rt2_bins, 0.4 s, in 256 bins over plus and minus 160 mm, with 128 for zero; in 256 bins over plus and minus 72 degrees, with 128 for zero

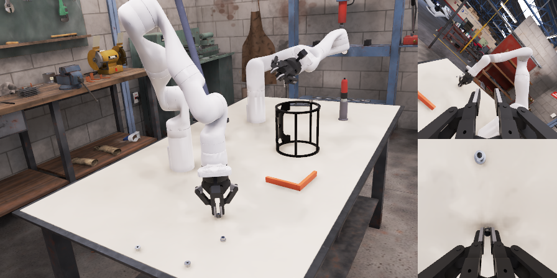R 382 -575 31, 0 0 -100, -84 -55 0, 10. L 374 -103 346, 0 -100 0, -70 0 72, 25. Camera 917 -1345 588, -54 77 -34, 83 55 -8

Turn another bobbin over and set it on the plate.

0 129 130 137 129 128 126 254 128 128 128 128 128 128 180
